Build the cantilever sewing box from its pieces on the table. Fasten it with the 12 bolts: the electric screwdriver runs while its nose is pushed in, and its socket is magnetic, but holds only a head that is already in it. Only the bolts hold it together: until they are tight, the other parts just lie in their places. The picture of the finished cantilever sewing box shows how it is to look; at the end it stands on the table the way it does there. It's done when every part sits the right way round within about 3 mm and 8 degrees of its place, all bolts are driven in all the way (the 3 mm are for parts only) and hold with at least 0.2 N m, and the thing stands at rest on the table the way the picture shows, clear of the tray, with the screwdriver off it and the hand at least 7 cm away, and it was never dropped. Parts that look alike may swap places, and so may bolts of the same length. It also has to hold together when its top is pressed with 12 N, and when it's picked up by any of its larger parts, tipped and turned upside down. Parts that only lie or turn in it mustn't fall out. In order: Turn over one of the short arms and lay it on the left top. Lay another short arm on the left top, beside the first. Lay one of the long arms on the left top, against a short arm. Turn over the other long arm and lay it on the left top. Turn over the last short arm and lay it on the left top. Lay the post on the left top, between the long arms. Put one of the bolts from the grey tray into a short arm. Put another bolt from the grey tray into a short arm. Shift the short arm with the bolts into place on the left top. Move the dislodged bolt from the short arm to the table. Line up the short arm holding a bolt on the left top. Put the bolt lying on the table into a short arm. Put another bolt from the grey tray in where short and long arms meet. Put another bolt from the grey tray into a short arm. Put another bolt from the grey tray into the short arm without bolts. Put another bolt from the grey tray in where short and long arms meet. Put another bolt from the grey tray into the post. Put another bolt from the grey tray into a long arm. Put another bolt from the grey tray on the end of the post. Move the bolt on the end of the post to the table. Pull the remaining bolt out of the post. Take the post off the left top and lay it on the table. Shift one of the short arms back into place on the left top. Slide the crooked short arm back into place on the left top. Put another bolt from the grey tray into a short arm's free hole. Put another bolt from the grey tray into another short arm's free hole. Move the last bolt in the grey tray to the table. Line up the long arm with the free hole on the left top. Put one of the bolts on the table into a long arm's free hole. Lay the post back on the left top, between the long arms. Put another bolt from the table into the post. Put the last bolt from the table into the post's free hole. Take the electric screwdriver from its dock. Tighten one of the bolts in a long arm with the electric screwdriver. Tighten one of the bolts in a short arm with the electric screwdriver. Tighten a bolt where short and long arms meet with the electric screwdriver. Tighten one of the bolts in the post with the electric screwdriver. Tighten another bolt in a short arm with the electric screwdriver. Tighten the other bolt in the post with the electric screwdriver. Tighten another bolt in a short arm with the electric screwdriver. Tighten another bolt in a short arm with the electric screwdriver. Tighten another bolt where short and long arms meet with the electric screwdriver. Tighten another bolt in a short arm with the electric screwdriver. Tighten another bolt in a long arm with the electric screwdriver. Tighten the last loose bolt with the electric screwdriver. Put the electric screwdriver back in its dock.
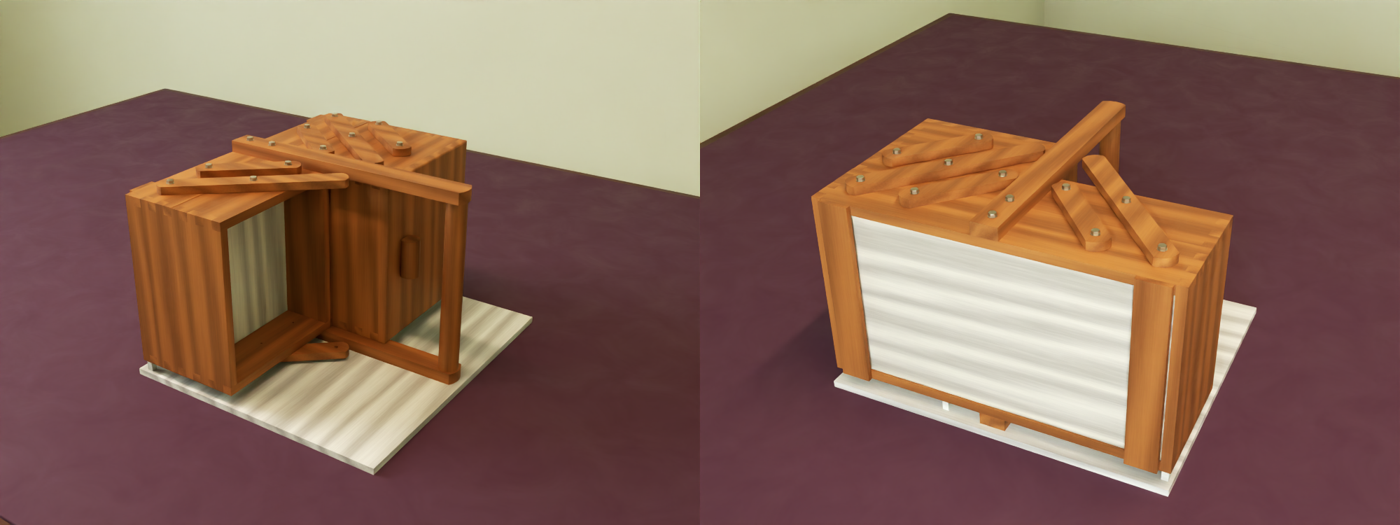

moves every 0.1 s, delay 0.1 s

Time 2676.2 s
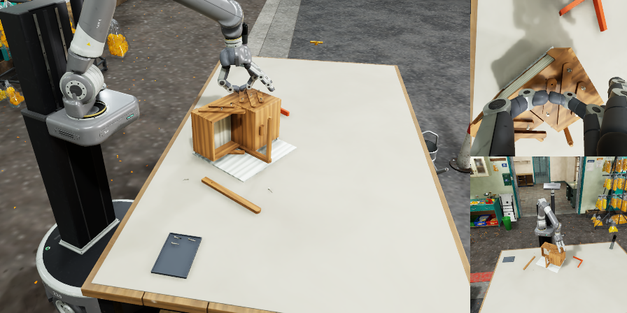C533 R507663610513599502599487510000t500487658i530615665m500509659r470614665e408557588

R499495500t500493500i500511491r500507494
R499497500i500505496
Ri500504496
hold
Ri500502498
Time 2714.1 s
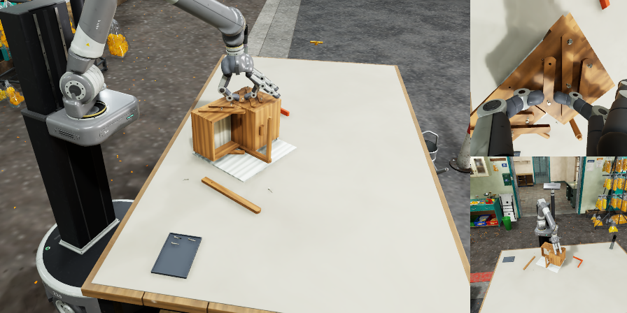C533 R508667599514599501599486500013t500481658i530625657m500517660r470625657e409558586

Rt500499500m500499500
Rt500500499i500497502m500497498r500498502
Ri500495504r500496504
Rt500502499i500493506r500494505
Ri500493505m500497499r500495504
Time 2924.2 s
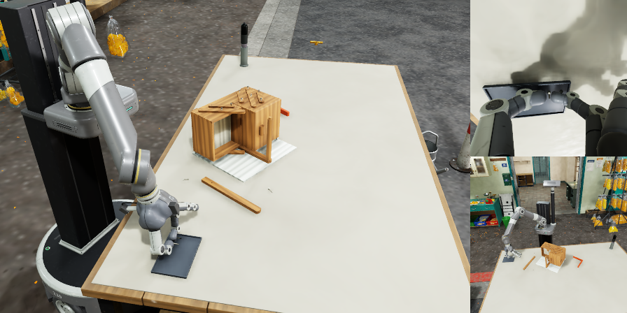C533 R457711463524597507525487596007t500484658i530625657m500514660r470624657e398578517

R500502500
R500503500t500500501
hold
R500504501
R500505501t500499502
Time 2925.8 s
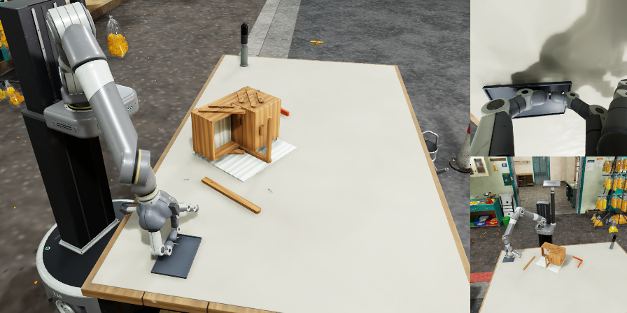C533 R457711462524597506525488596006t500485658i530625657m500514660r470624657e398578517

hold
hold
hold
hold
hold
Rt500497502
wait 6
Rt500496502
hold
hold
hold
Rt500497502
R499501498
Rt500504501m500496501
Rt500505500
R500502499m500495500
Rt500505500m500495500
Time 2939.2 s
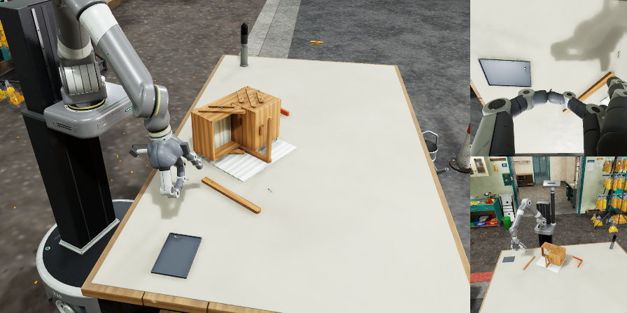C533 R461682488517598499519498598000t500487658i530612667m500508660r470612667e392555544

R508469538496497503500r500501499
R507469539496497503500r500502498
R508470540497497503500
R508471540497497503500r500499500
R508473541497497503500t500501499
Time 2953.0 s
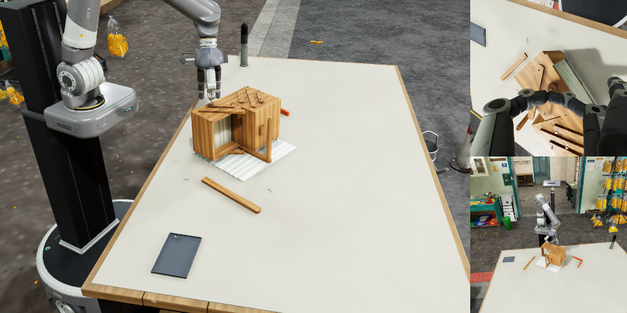C533 R480662587503594465489535593000t500487658i530612666m500508659r470612666e398546582

hold
hold
hold
hold
hold
hold
hold
hold
hold
hold
hold
hold
hold
hold
hold
hold
hold
hold
hold
hold
hold
hold
hold
hold
hold
hold
hold
hold
hold
hold
hold
hold
hold
hold
hold
hold
hold
hold
hold
hold
hold
hold
hold
hold
hold
hold
hold
hold
hold
hold
hold
hold
hold
hold
hold
hold
hold
hold
hold
hold
hold
hold
hold
hold
hold
hold
hold
hold
hold
hold
hold
hold
hold
hold
R500501500
hold
hold
R500500500
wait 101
R500501500
hold
R500501500
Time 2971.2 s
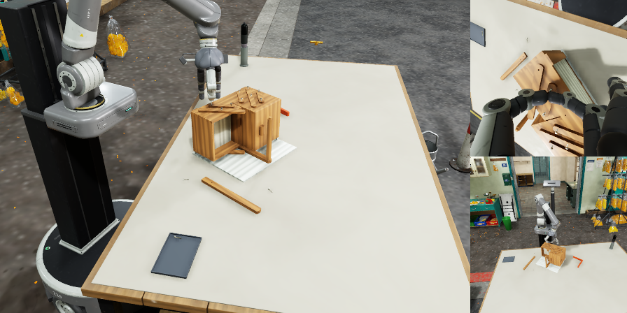C533 R480662588503594465489535593000t500487658i530612666m500508659r470612666e399546582

hold
hold
hold
hold
R500500500
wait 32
R500501500
hold
hold
hold
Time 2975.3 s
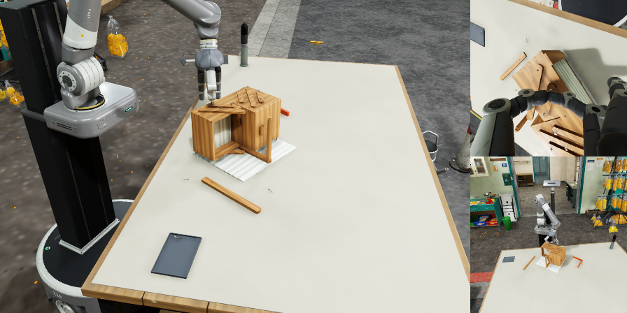C533 R480663588503594465489535593000t500487658i530612666m500508659r470612666e399546581

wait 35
R500501500
Re498503501
hold
hold
hold
hold
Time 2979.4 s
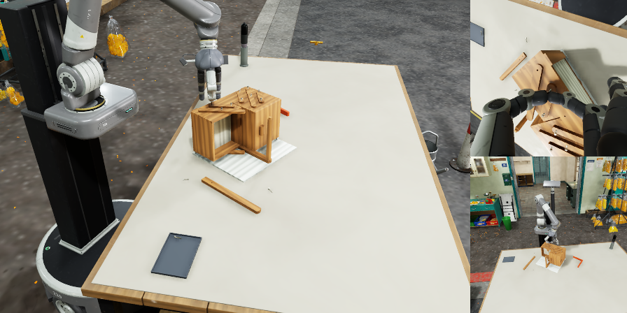C533 R480663588503594465489535593000t500487657i530612666m500508659r470612666e399547582

hold
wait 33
R500501500
R500502500
R499503500
hold
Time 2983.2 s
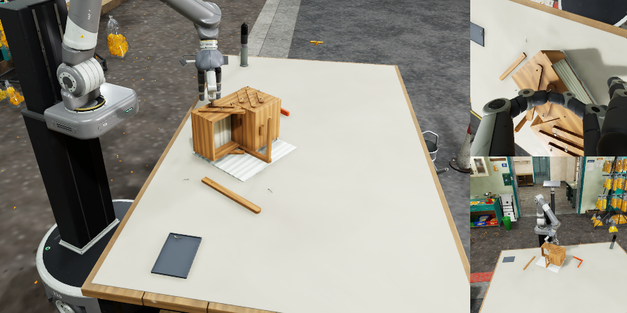C533 R480663588503594465489535593000t500487657i530612666m500508659r470612666e399547582

R500500500
hold
hold
hold
hold
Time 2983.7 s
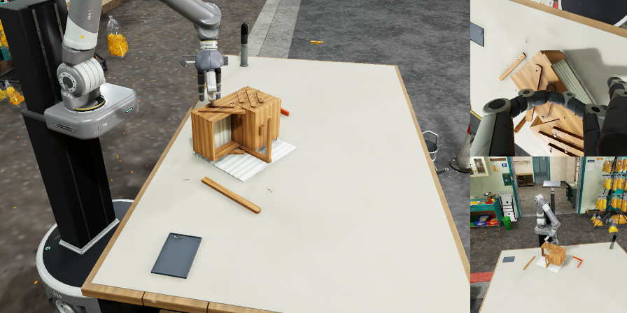C533 R480664588503594465489535593000t500487657i530612666m500508659r470612666e399547582

hold
hold
hold
hold
hold
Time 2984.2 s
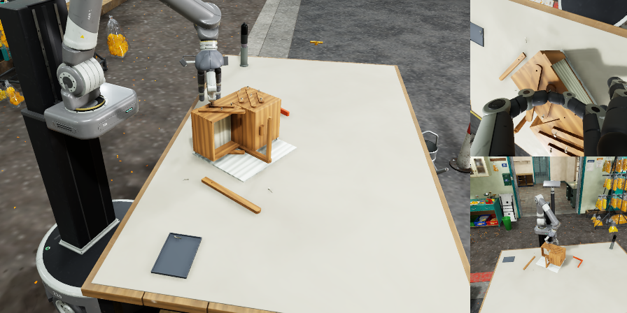C533 R480664588503594465489535593000t500487657i530612666m500508659r470612666e399547582

hold
hold
hold
hold
hold
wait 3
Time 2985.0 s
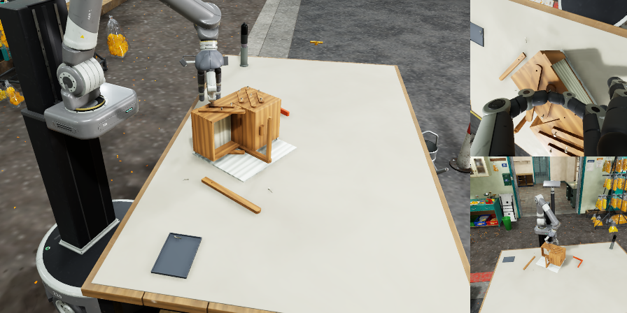C533 R480664588503594465489535593000t500487657i530612666m500508659r470612666e399547582

hold
hold
hold
hold
hold
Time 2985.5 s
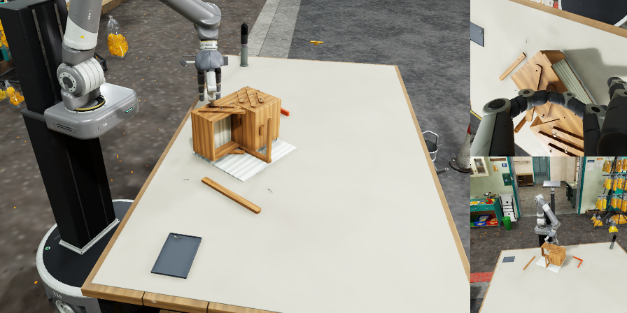C533 R480664588503594465489535593000t500487657i530612666m500508659r470612666e399547582

hold
hold
hold
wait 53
Rm500499500
Rt500499500m500501500
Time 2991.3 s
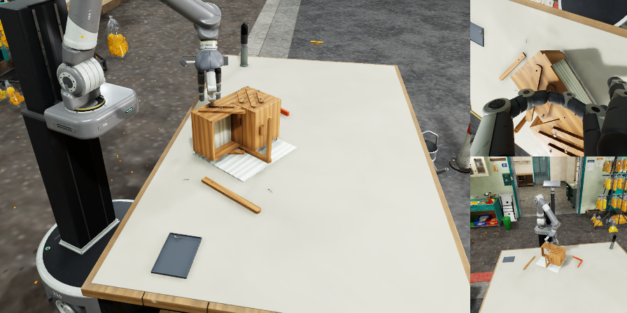C533 R480664588503594465489535593000t500487657i530612666m500508659r470612666e399547582

Rt500498500m500502500
hold
Rt500499500i500504497m500503500r500504497
Ri500508494m500503500r500508494
Ri500509493r500509493
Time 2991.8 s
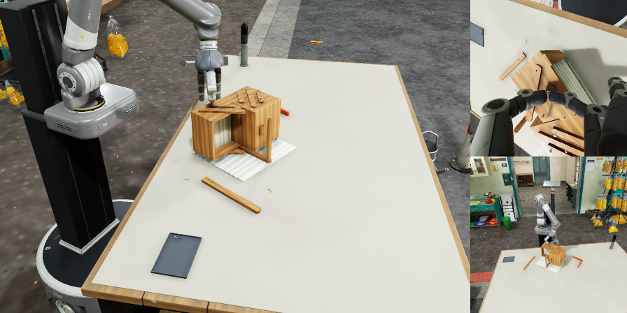C533 R480664588503594465489535593002t500486658i530614665m500510659r470614665e399547582

Ri500508494r500507494
Ri500505496r500505496
hold
Ri500501499m500500501e497502504
Ri500503498r500501499
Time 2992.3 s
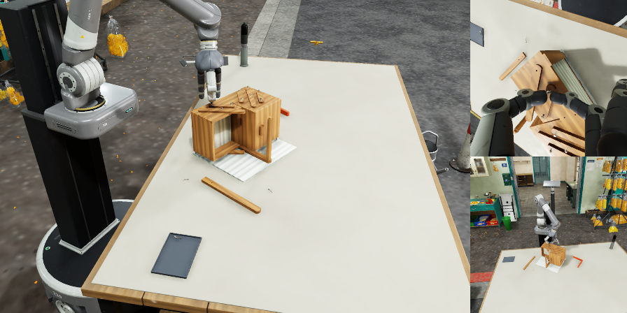C533 R480664588503594465489535593003t500486657i530622659m500512659r470624657e399547582

hold
Ri500502498
hold
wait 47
Rt500498501m500502500
R500498500
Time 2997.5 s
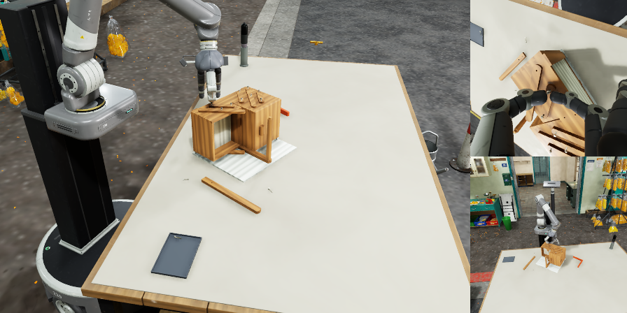C533 R480664588503594465489535593004t500486657i530625657m500512660r470624657e399548583

R500497501
R500495501t500499500
R500494501
R499492500
R500492500
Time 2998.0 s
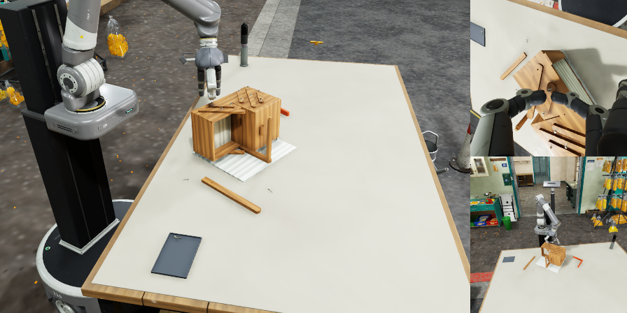C533 R480661588503594465489535593007t500484658i530625657m500514660r470624657e398547583

R500494500
hold
hold
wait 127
R500497500
R500493500
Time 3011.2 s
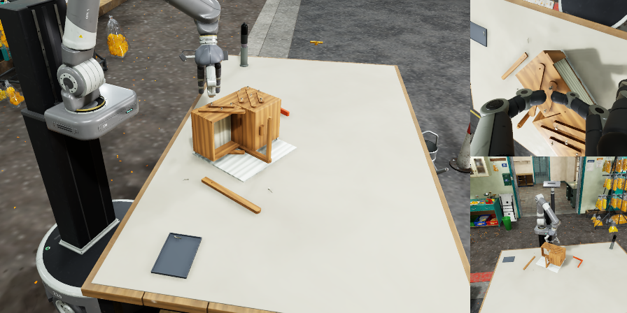C533 R480659588503594465489535593007t500484658i530625657m500514660r470624657e396547583

R500487499
R499481495
R497479488501502500500t500501500m500499500
R496481478503503499500
R494486468504503499500
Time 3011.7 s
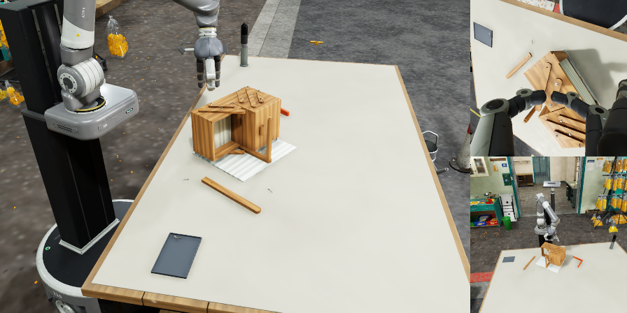C533 R480651586503594465490535593007t500484658i530625657m500514660r470624657e391546585

R492493458505504499500
R491499452506505499500
R491504450506505499500
R491505450506505498500
R492504450506505498500
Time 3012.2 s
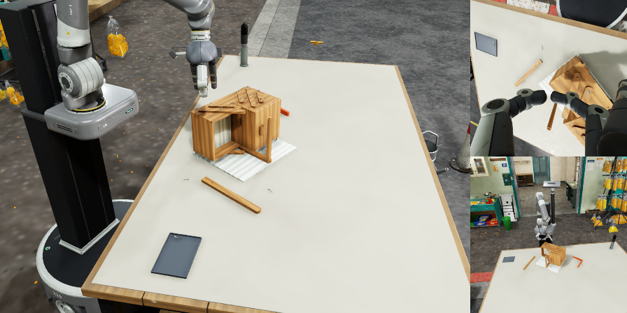C533 R475648563503597475498525597006t500485658i530625657m500513660r470624657e382544586

R492505449506506498500
R492507449506506498500
R492510449506505497500
R492514451505504497500
R492520454505504497500
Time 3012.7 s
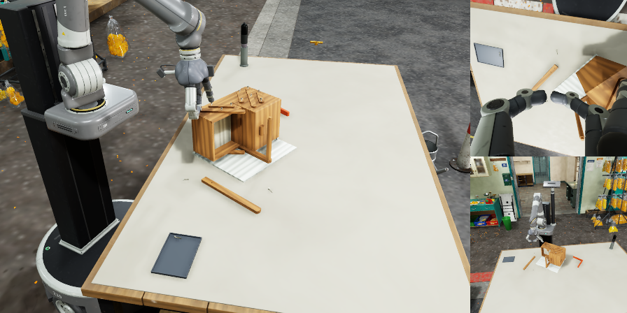C533 R471652535505599487509512599005t500485658i530625657m500513660r470624657e384545579

R492526458504504497500
R493530460504504498500
R493532462504504498500
R492534463504504497500
R492534463504503497500
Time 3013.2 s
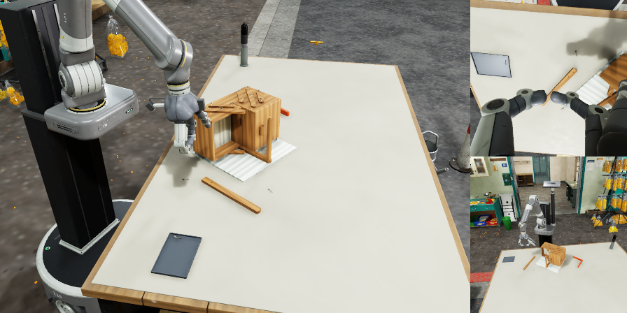C533 R466667511508600496517502598005t500485658i530625657m500513660r470624657e391549564

R493534462503503497500
R495535462503504497500
R494533462504504497500
R492532462504503497500
R491532462503503496500
